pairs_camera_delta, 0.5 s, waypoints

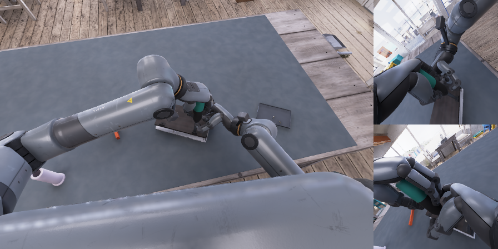R 29 -20 607, -93 24 26, -3 -78 63, 29, tips 17 15 108, 27 78 109, 6 43 69, -13 40 62. L 36 -41 567, 2 46 89, -93 34 -16, 25, tips 14 -27 123, 25 -67 125, 6 -70 124, -14 -61 121. Base. Camera 690, 0 -46 -89

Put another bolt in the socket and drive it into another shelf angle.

R: position x=+27 y=-11 z=+4 rotation rx=+3.6 ry=+3.0 rz=-3.1 grip=-12 thumb thumb_x=+0 thumb_y=+10 thumb_z=+0 index index_x=-1 index_y=-10 index_z=+0 middle middle_x=+0 middle_y=+0 middle_z=+6 ring ring_x=+0 ring_y=+0 ring_z=+5 | L: position x=-1 y=+3 z=+6 rotation rx=-0.3 ry=-0.3 rz=+0.2 grip=-15 thumb thumb_x=+8 thumb_y=-37 thumb_z=-16 index index_x=-2 index_y=+24 index_z=-9 middle middle_x=-1 middle_y=+17 middle_z=-6 ring ring_x=+0 ring_y=+0 ring_z=+0 | base forward=+0 left=+0 turn_left=+0.0
